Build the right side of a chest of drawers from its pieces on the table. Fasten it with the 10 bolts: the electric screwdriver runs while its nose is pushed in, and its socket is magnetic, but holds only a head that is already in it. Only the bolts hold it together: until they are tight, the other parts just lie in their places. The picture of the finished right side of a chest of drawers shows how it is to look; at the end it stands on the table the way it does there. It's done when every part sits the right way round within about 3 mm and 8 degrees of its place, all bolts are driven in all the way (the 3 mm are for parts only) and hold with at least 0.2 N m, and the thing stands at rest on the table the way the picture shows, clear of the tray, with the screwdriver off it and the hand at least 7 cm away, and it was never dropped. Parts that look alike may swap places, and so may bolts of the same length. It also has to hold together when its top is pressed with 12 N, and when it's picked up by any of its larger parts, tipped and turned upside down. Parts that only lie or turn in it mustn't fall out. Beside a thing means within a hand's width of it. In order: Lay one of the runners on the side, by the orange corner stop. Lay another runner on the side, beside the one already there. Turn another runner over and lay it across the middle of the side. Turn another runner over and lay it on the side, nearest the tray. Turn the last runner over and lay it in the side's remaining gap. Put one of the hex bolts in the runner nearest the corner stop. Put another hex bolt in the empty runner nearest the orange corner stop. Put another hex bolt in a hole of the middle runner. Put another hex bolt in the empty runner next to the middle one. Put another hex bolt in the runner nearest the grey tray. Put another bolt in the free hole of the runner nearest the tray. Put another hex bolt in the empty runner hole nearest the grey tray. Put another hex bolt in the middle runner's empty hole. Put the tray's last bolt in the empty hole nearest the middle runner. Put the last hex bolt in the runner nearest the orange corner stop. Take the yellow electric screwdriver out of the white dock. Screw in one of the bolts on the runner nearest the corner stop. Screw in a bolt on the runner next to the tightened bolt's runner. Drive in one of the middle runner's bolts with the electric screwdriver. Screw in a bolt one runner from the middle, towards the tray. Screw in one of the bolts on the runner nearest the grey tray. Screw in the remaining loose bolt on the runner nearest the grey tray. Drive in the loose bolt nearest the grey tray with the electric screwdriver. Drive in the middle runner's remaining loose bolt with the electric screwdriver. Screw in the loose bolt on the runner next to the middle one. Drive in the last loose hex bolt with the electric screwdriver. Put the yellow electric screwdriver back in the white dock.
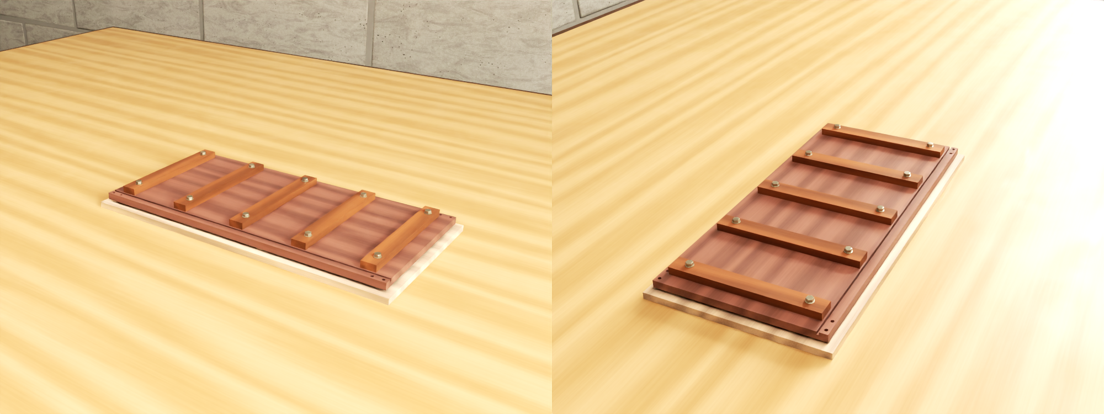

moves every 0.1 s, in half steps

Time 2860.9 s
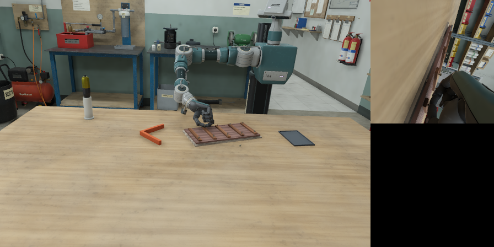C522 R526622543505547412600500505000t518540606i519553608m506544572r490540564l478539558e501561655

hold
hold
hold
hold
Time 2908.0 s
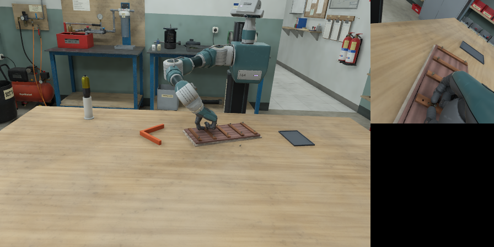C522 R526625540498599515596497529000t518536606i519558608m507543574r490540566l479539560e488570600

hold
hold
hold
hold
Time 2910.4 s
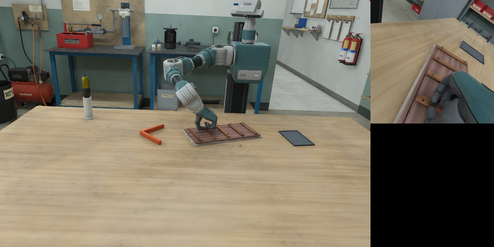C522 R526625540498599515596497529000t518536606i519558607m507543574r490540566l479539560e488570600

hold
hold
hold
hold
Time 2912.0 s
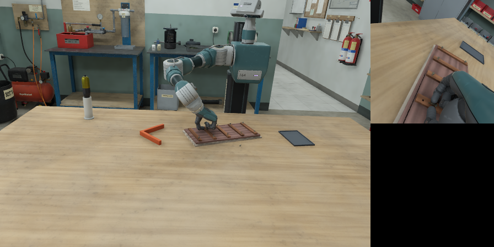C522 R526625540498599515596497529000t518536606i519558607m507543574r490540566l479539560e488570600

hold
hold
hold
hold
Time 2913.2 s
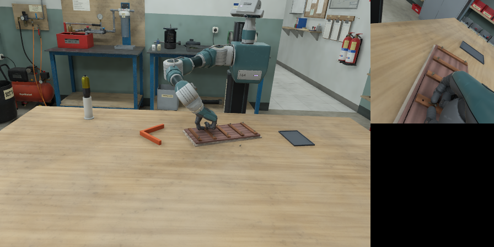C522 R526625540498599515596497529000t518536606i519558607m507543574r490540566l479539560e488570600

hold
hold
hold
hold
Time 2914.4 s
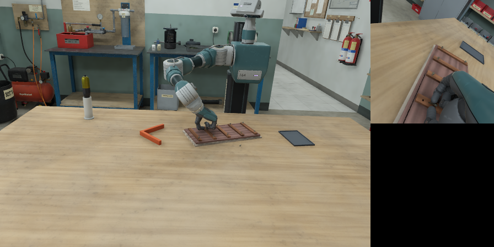C522 R526625540498599515596497529000t518536606i519558607m507543574r490540566l479539560e488570600

hold
hold
hold
hold
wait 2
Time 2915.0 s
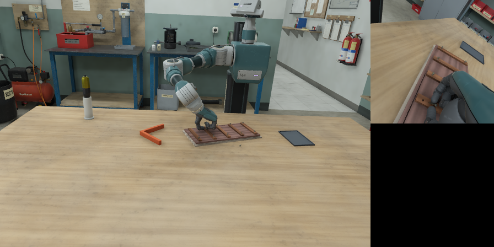C522 R526625540498599515596497529000t518536606i519558607m507543574r490540566l479539560e488570600

hold
hold
hold
hold
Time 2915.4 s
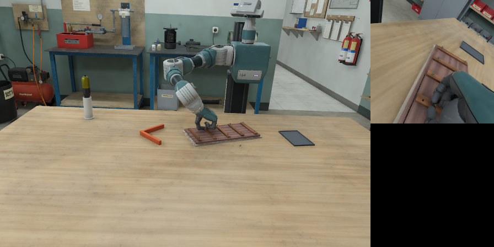C522 R526625540498599515596497529000t518536606i519558607m507543574r490540566l479539560e488570600

hold
hold
hold
hold
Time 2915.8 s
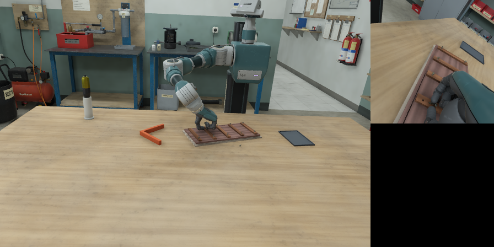C522 R526625540498599515596497529000t518536606i519558607m507543574r490540566l479539560e488570600

R502498502
R504496502
R508496501
R510496501
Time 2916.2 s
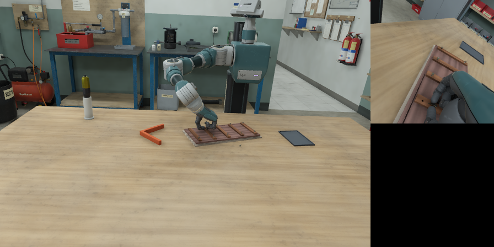C522 R527625540498599515596497529000t518536606i519558607m507543574r490540566l479539560e488570599

R508498501
hold
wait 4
R502500502
R502502502
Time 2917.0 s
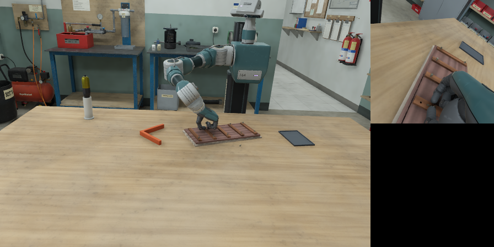C522 R528625540498599515596497529000t518536606i519558607m507543574r490540566l479539560e488570599

hold
R502502504
R502504504
R502498502
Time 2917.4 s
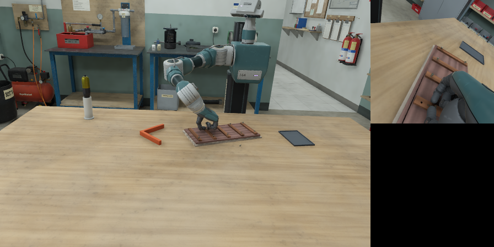C522 R528625540498599515596497529000t518536605i519558607m507543574r490540566l479539560e488570599

hold
hold
hold
hold
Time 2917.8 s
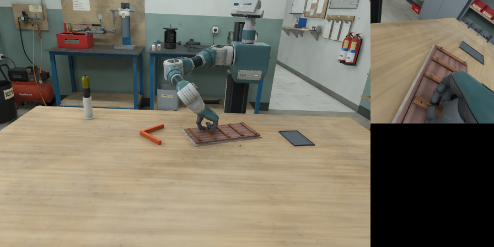C522 R528625540498599515596497529000t518536606i519558608m507543574r490540566l479539560e488570599

hold
hold
hold
hold
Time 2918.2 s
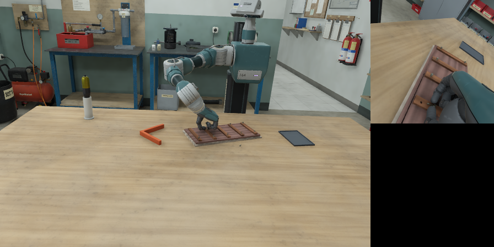C522 R528625540498599515596497529000t518536606i519558608m507543574r490540566l479539560e488570599

hold
hold
hold
hold
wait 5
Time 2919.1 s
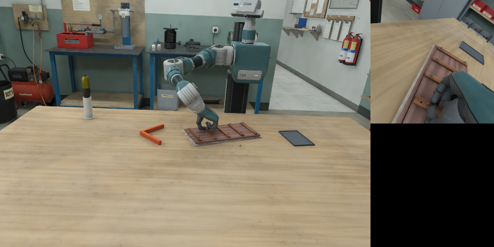C522 R528625540498599515596497529000t518536606i519558608m507543574r490540566l479539560e488570599

hold
hold
hold
hold
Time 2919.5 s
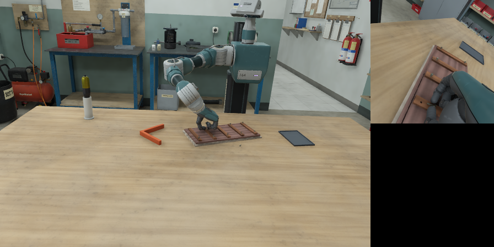C522 R528625540498599515596497529000t518536606i519558608m507543574r490540566l479539560e488570599

hold
hold
hold
hold
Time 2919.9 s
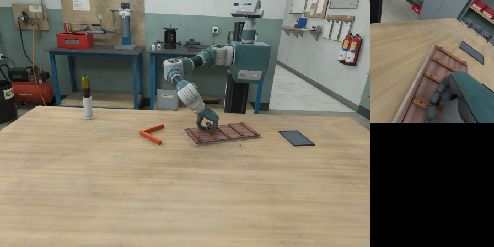C522 R528625540498599515596497529000t518536606i519558608m507543574r490540566l479539560e488570599

hold
hold
hold
hold
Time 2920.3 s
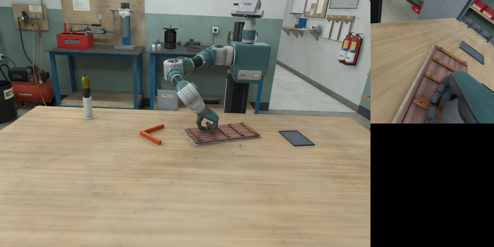C522 R528625540498599515596497529000t518536606i519558608m507543574r490540566l479539560e488570599

hold
hold
hold
hold
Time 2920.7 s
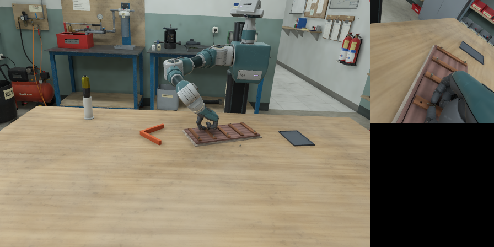C522 R528625540498599515596497529000t518536606i519558608m507543574r490540566l479539560e488570599

hold
hold
hold
hold
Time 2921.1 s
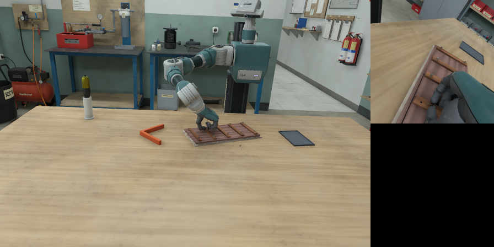C522 R528625540498599515596497529000t518536606i519558608m507543574r490540566l479539560e488570599

hold
hold
hold
hold
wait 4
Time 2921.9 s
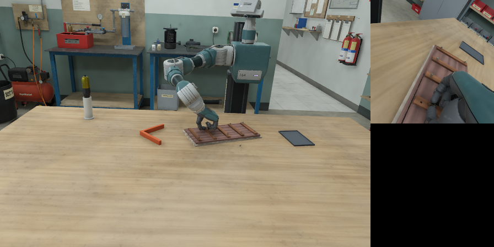C522 R528625540498599515596497529000t518536606i519558608m507543574r490540566l479539560e488570599

hold
hold
hold
Rt500503500i500497500
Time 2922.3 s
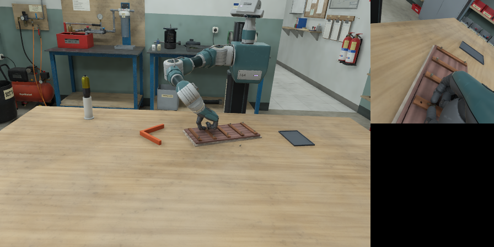C522 R528625540498599515596497529000t518536606i519558608m507543574r490540566l479539560e488570599

Rt499504500i500495500
Rt500504500
Rt500503500i501495500
Rt500503501
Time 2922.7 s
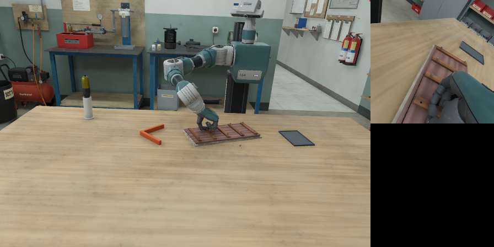C522 R528625540498599515596497529000t517540606i519553608m507543574r490540566l479539560e488570599

R500500504t500499500i500499500
Rt500501499i500498499m500500498r500500498l500500498
Rt500502498i500497498m500500497r500500497
Rm500500497l501500497
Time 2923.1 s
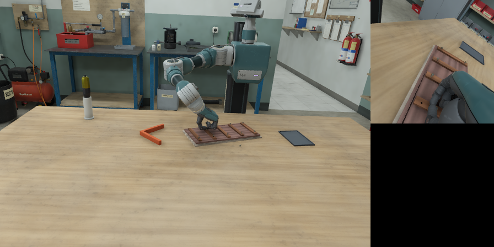C522 R528625540498599515596497530000t517540606i519552608m507544573r490540564l479539559e488570599

Rm500500497r500500497
Rm500500497r500501498l500501498
Rr500501498l500501498
Ri500499500
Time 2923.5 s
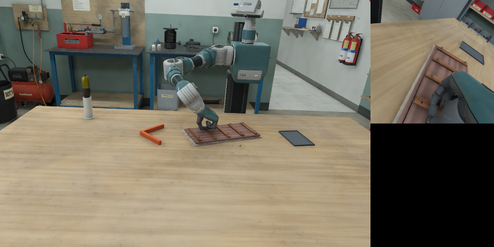C522 R528625540498599515596497529000t517540606i519551607m507544569r490541561l479540556e488570599

Rt501502500
Rm500500499
hold
hold
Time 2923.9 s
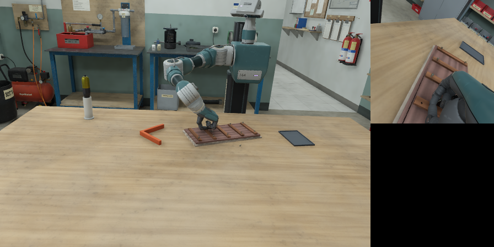C522 R528625540498599515596497529000t517541606i519551607m507544569r490541561l479540555e488570599

hold
hold
hold
hold
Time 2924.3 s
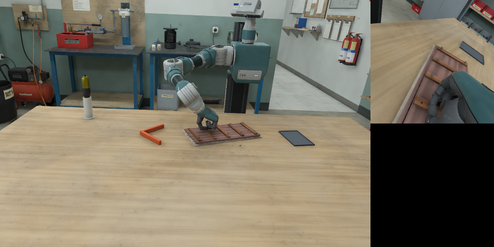C522 R528625540498599515596497529000t517541606i519551607m507544568r490541561l479540555e488570599

hold
hold
hold
hold
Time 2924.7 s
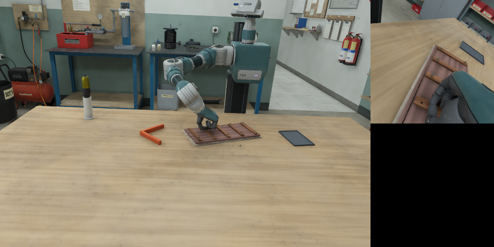C522 R528625540498599515596498529000t517541606i519551607m507544568r490541561l479540555e488570599

hold
hold
hold
hold
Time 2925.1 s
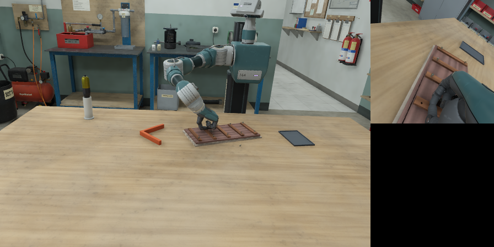C522 R528625540498599515596497529000t517541606i519551607m507544568r490541561l479540555e488570599

hold
hold
hold
hold
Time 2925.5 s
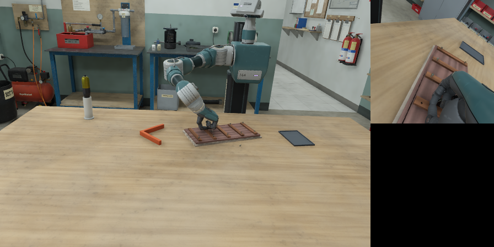C522 R528625540498599515596497529000t517541606i519551607m507544568r490541561l479540555e488570599

hold
hold
hold
hold
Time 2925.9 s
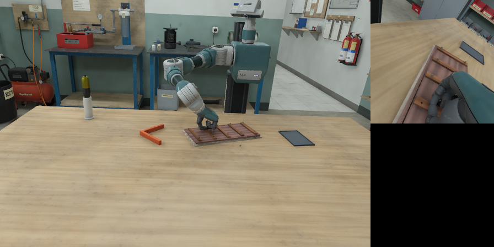C522 R528625540498599515596498529000t517541606i519551607m507544568r490541561l479540555e488570599

hold
hold
hold
hold
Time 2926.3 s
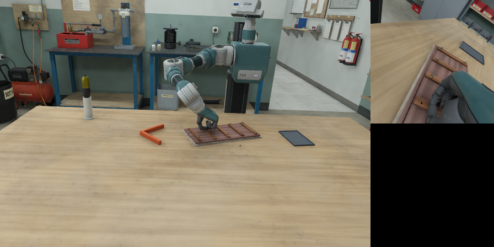C522 R528625540498599515596498529000t517541606i519551607m507544568r490541561l479540555e488570599

hold
hold
hold
hold
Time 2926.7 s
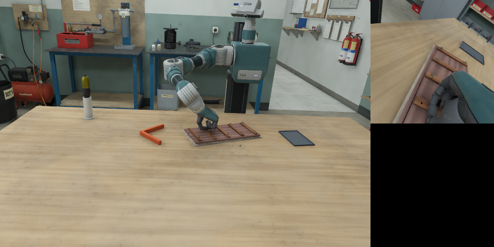C522 R528625540498599515596498529000t517541606i519551607m507544568r490541561l479540555e488570599

hold
hold
hold
hold
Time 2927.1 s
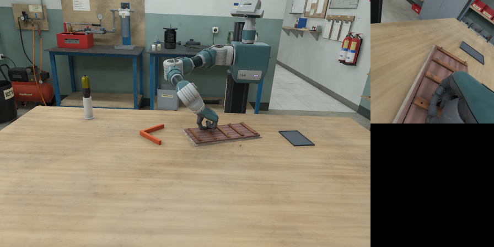C522 R528625540498599515596497529000t517540606i519551607m507544569r490541561l479540555e488570599

hold
hold
hold
hold
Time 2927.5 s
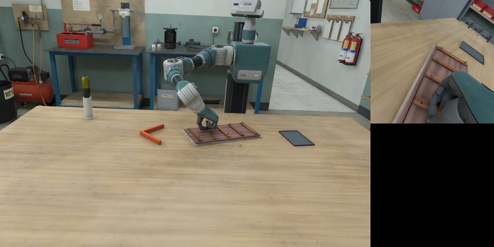C522 R528625540498599515596498529000t517541606i519551607m507544568r490541561l479540555e488570599

hold
hold
Rt501503498i501497498
R502494502t502510495i502491495
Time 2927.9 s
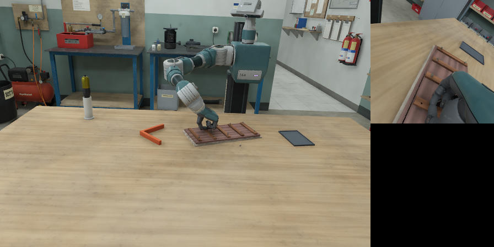C522 R528625540498599515596498529000t517541606i519551607m507544568r490541561l479540555e488570599

R502486500t503515491i503487491m499500498r500501498l500500499
R508478497t503517489i503485489m500500497r500501497l500501498
R514476493t504521485i505481485m500500498r500500498l500500498
R521478487t503517488i504485488r500499500l501500500
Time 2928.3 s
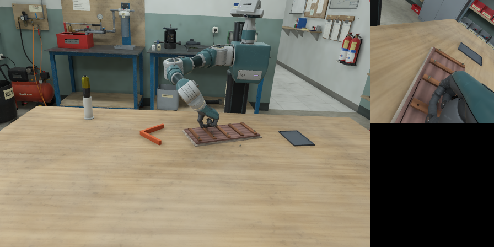C522 R528622539498599515596497529000t517542606i519550607m507544566r490542559l479541554e488569599

R523480480t501509495i501493495m500499503r500500502l501499502
R523482480t500496499i499506499m500498505r500499507l500499504
R521482485t500494500i499508500m500499507
R516488493m499501506
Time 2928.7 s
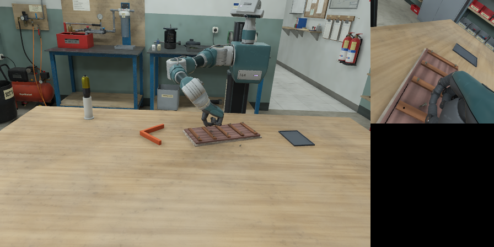C522 R533618535498599516596497529000t518540605i520554607m507542571r490540564l479539557e492568595

R508494497l500500503
hold
hold
hold
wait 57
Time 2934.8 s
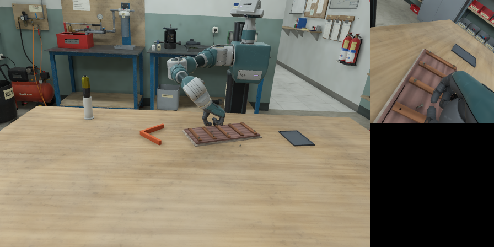C522 R534618534498599515596497529000t518536606i519558608m506544574r490540566l479539560e493567594

R502490502
R500472502
R500448502
R500428502
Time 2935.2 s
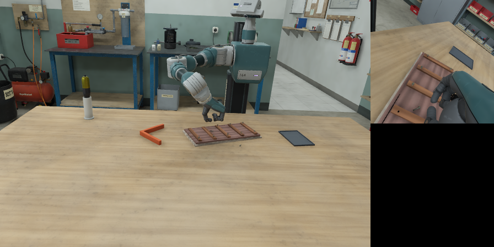C522 R533611534498599515596497529000t518536606i519558608m506544574r490540566l479539560e492566594

R502424502
R502436502
R502458502
R502480502
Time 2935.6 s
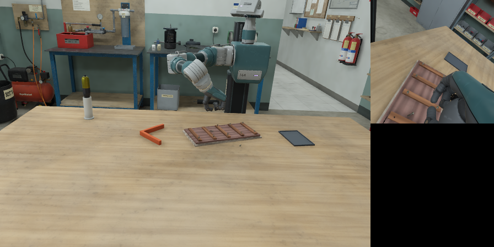C522 R533600534498599515596497529000t518536606i519558608m506544574r490540566l479539560e492561594

hold
hold
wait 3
R506498500498500498500
R512498497496502494500
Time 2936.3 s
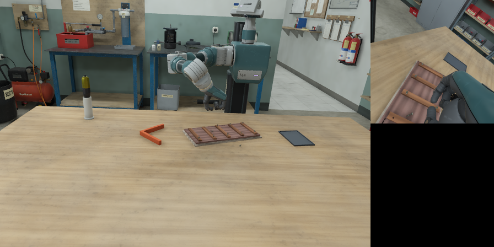C522 R534600534499599515596497529000t518536606i519558608m506544574r490540566l479539560e493560594

R520498493491504489500e496500502
R527496488487506483500
R533490484483508479500e491500509
R539488479480510473500
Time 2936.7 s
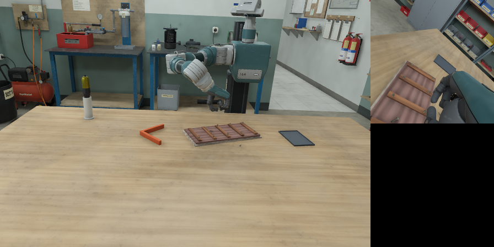C522 R540599531511599505596488526000t518536606i519558608m506544574r490540566l479539560e491561595

R542480475478514469500e485502513
R546478473478518465500
R546466467476522464500e481504519
R544456463473526462500
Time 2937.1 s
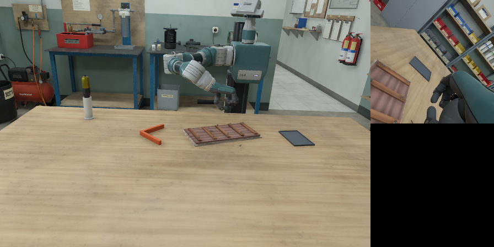C522 R549593523534593487593468517000t518536606i519558608m506544574r490540566l479539560e488562598

R539450461473530460500e478502524
R531446460475534458500e476504528
R521440456477540457500
R509436455479544457500e476506532
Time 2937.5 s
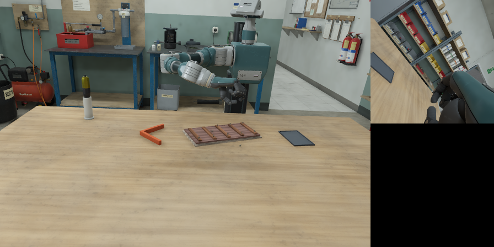C522 R556582514552577462583444502000t518536606i519558608m506544574r490540566l479539560e483562604

R495440454481548459500
R481442455485552461500e476504534
R469452460492554464500
R456456465496556466500e476504536
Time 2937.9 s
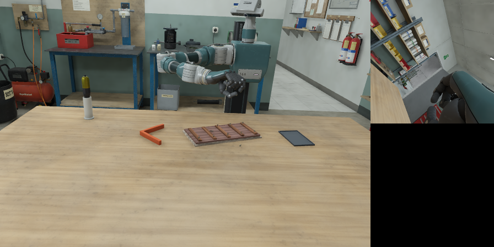C522 R551570504552559438563425481000t518536606i519558608m506544574r490540566l479539560e479563610

R450468473502556470500
R445484482508556473500
R447500494515554479500
R448518503521550485500e482504531
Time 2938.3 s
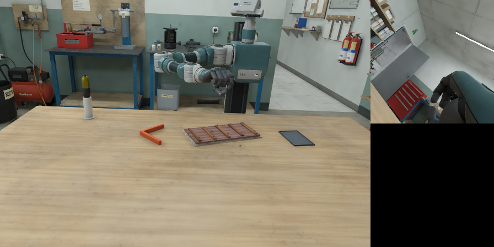C522 R539568500535556425537418456000t518536606i519558608m506544574r490540566l479539560e474564617

R457532517527544490500e484504531
R466552530536538496500e486506529
R475556544540530501500e488502529
R486568557544524505500
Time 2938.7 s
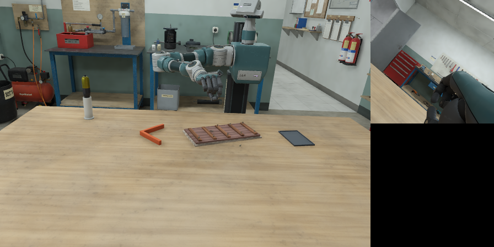C522 R531579506519573435521432430000t518536606i519558608m506544574r490540566l479539560e471565623

R494568567545516507500e490502525
R501566572545510509500
R507562574543504511500e493504518
R509550574539500511500
